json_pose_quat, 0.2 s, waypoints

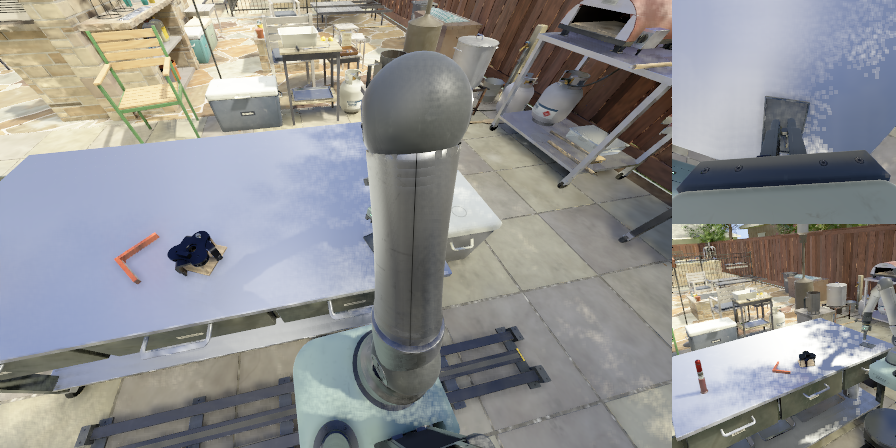R 406 -108 59, -1 4 -100, 43 -90 -4, 10. Base. Head -13 52. Camera 6 132 651, 60 -14 -78, -23 -97 0
{"arm": {"position": [0.406, -0.108, 0.059], "rotation": [0.021, -0.975, -0.222, 0.000], "gripper": 0.010}, "base": [0.000, 0.000, 0.000], "head": [-0.234, 0.902]}

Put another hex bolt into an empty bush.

{"arm": {"position": [0.408, -0.067, 0.070], "rotation": [0.071, -0.962, -0.265, -0.008], "gripper": 0.000}}
